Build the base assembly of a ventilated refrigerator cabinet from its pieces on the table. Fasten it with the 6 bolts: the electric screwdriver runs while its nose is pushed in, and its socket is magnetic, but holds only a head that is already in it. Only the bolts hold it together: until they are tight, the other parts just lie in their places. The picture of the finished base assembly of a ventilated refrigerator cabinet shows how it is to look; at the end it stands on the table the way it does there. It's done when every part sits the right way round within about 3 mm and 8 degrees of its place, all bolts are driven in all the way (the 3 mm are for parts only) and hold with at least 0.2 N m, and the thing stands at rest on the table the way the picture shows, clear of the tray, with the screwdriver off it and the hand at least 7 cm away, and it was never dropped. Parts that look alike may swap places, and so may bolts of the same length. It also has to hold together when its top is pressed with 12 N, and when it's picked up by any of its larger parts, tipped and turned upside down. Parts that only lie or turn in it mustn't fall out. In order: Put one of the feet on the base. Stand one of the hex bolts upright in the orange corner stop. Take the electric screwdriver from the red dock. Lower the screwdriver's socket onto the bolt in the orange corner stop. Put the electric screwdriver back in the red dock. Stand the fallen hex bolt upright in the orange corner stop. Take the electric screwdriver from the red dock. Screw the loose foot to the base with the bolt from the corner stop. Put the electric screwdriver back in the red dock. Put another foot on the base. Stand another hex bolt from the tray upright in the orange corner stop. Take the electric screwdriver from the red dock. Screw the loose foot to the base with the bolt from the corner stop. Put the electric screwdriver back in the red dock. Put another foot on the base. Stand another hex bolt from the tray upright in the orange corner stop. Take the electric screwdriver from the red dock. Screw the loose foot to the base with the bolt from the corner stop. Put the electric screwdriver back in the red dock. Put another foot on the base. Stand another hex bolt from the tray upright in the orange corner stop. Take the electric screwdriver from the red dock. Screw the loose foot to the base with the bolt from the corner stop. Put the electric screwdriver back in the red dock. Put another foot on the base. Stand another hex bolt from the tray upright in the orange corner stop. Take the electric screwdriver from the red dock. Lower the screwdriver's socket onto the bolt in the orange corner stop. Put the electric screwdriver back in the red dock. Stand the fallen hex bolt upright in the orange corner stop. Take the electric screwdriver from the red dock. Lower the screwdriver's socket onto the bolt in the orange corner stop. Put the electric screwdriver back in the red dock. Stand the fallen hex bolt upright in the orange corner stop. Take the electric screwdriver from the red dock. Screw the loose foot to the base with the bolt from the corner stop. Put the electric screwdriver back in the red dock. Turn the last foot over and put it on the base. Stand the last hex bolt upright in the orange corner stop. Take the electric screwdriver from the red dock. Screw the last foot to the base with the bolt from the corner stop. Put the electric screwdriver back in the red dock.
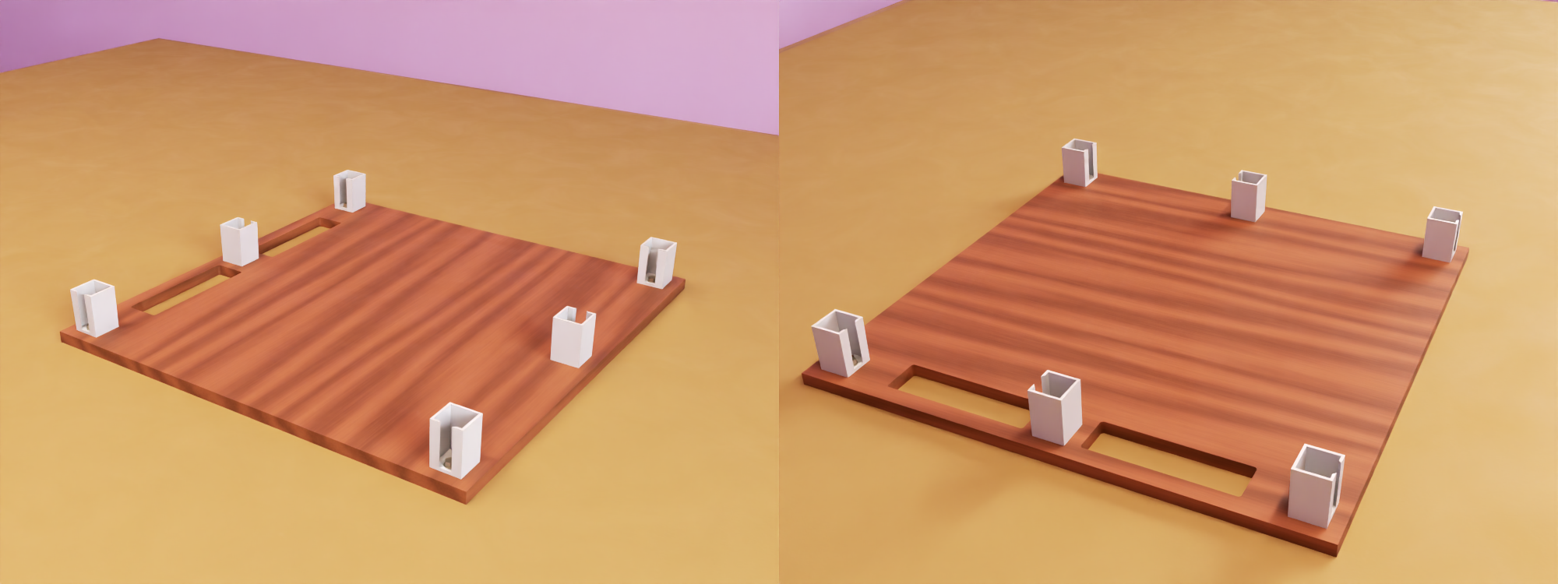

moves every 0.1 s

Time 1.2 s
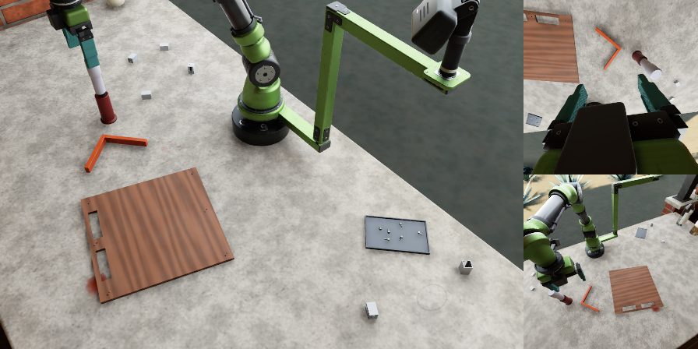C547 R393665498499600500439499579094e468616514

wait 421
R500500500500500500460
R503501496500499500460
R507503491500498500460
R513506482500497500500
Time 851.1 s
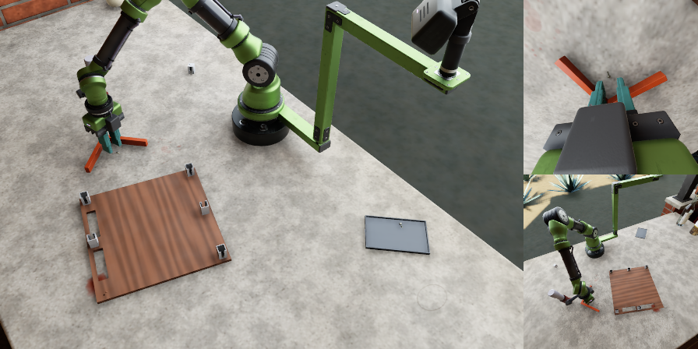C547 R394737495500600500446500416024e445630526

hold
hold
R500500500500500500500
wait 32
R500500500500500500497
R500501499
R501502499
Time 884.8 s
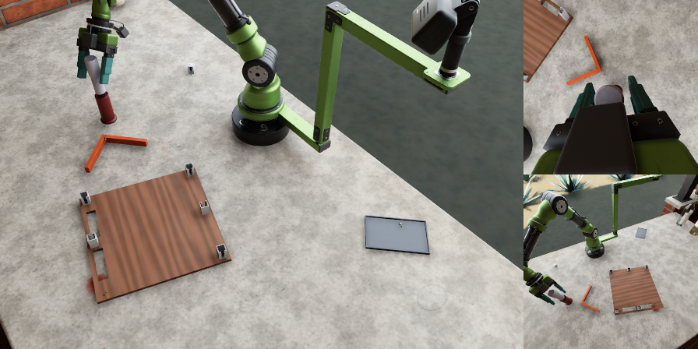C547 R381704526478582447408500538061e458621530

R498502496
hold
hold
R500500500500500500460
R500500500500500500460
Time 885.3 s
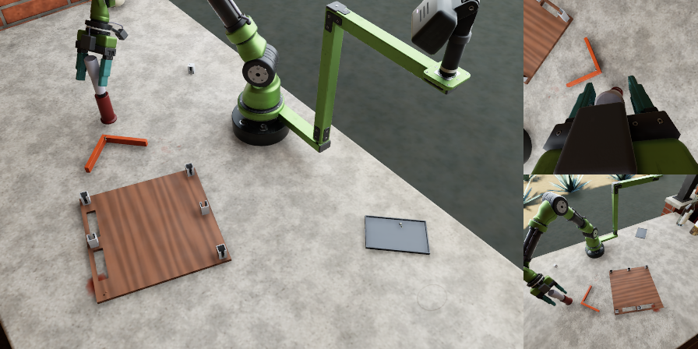C547 R380704525478582447408500538061e457621530

R500500500500500500460
hold
R500500501500500500460
R500500501500500500461
hold
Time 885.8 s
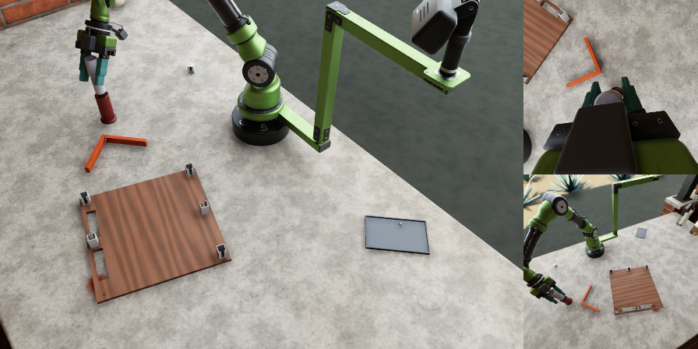C547 R380704525478582447408500538039e457621530

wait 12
R500498500
R500496500
R500490500
R500484500
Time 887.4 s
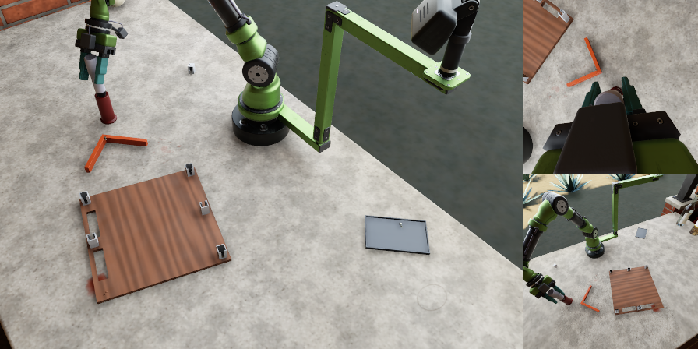C547 R380703525478582447408500538039e458621530

R500477500
R500472500
R499467500
R499465500
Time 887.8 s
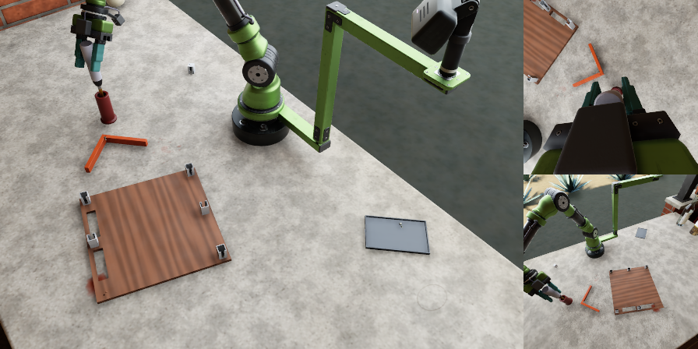C547 R380691525478582447408500538039e462619529

R501466496499500500500
R502469490498499499500
R503478481498499499500
R505490473498499498500
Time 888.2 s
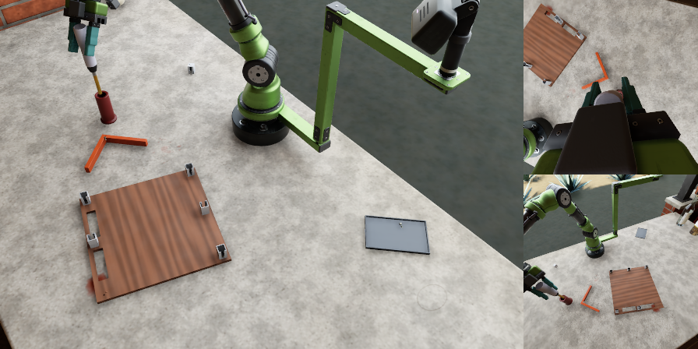C547 R381679521479581445407502538039e465617527

R506504467498499499500
R505516464500500500500
R505526466501501501500
R504531471502501502500
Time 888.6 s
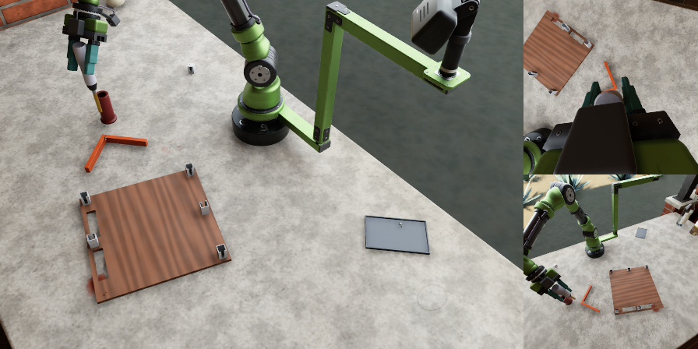C547 R383685506479581445407502537039e468616524

R502530480503501501500
R502526487
R501519493501500500500
R500511498
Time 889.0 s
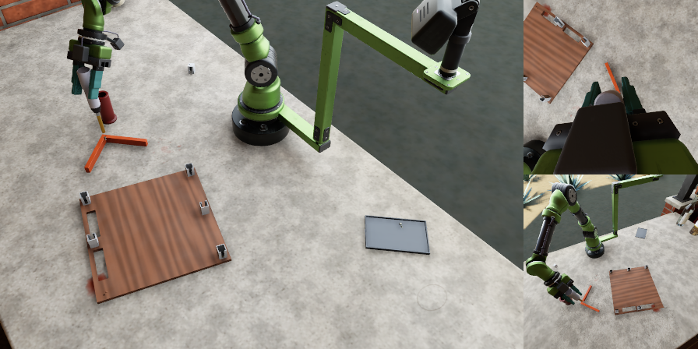C547 R384697499478582447408500538039e467616522

R500504500
hold
hold
hold
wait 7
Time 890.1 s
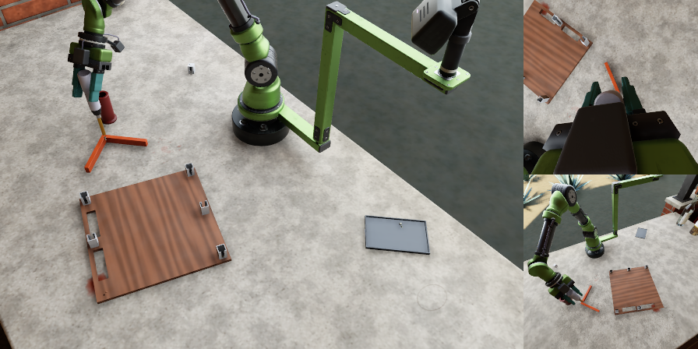C547 R384698499478582447408500538039e466616522

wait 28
R500500500
hold
R500501500
R500503499
R500504499
R500502499
